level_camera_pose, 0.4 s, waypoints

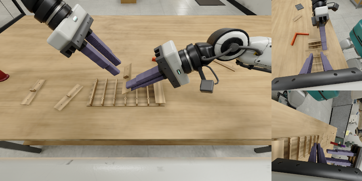R -15 287 223, -82 57 0, -57 -82 1, 4. L -65 245 268, 57 82 0, 0 0 -100, 33. Base. Camera 397, 0 82 58, 100 0 0
R496572306418557500443418501004 L484561317557582500500500400033 B500500500

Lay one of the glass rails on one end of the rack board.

R496572306418557500443418501001 L491571317557582499499499400033
